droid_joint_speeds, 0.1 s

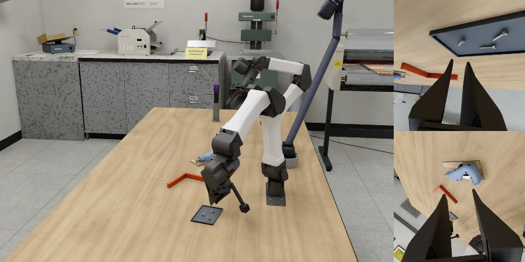R joints 21 -40 118 67 73 -96, 266 -211 213, 40 47 -78, -71 -38 -59, 33. L joints -56 12 112 69 52 -110, 272 490 46, 42 -48 -77, 76 65 0, 17. Camera 153 1757 693, 13 -95 -30, -99 -14 0

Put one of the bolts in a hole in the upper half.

[0.00, 0.00, 0.00, 0.00, 0.00, 0.00, 0.55, 0.00, 0.02, 0.13, -0.17, 0.00, 0.02, 0.77]
